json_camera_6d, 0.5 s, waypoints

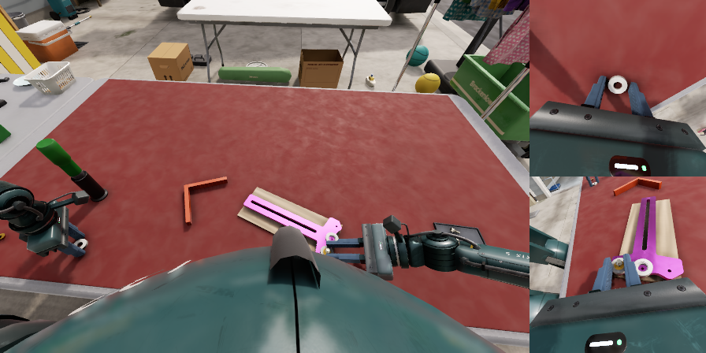R 161 178 524, -89 14 43, 18 -76 63, 21. L -483 174 563, -1 63 78, 48 69 -55, 41. Base. Camera 1320, 0 -63 -78
{"right": {"position": [0.161, 0.178, 0.524], "rotation": [-0.415, -0.637, -0.649, 0.183, -0.758, 0.627], "gripper": 0.021}, "left": {"position": [-0.483, 0.174, 0.563], "rotation": [0.879, -0.366, 0.305, 0.477, 0.686, -0.550], "gripper": 0.041}, "base": [0.000, 0.000, 0.000]}

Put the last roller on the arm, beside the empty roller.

{"right": {"position": [0.161, 0.178, 0.524], "rotation": [-0.415, -0.637, -0.649, 0.183, -0.758, 0.627], "gripper": 0.021}, "left": {"position": [-0.483, 0.172, 0.561], "rotation": [0.878, -0.367, 0.306, 0.478, 0.687, -0.547], "gripper": 0.041}, "base": [0.000, 0.000, 0.000]}
